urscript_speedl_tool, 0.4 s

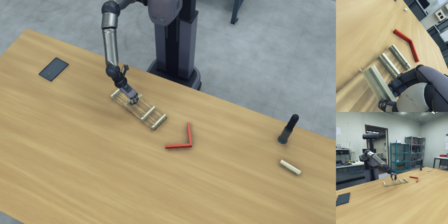R -196 1497 1014, 0 100 0, 77 0 -64, 8, tips 12 29 104, 17 51 105, 3 49 105, -11 46 102. Base. Camera 1552, -1 85 53, 100 1 0

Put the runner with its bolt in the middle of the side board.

speedl(in_tool([0.001, 0.042, 0.041, 0.01, -0.01, -0.29]), a=5)
rq_move(255)
set_thumb([0.000, 0.000, 0.000])
set_index([0.000, 0.000, 0.000])
set_middle([0.000, 0.000, 0.000])
set_ring([0.000, 0.000, 0.000])
set_base([0.000, 0.000, 0.000])
